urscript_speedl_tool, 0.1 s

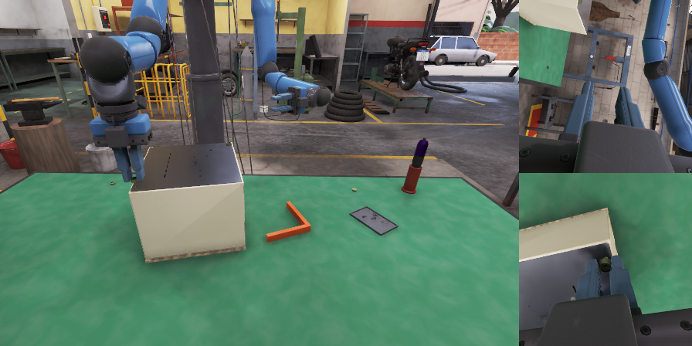R -264 263 497, 0 100 1, -99 0 -14, 15. L 58 214 944, -84 1 -54, -1 -100 0, 28. Base. Camera 492, 0 46 89, 100 -1 0

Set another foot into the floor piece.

speedl(in_tool([0.004, 0.000, 0.023, 0.00, 0.00, 0.00]), a=5) # right
rq_move(224) # right
speedl(in_tool([0.000, 0.000, 0.000, 0.00, 0.00, 0.00]), a=5) # left
rq_move(180) # left
set_base([0.000, 0.000, 0.00])
